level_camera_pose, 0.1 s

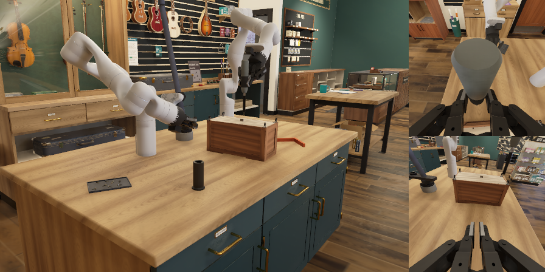R -47 261 1225, 52 42 74, 84 -10 -53, 8. L 177 102 1381, -44 66 -61, -81 1 59, 30. Camera 464, 0 24 97, 100 -1 0
R488565556552542574584490447008 L544526595456566439419501559030

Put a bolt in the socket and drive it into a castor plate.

R479570549546557568587487452013 L556529598454566440421501562000
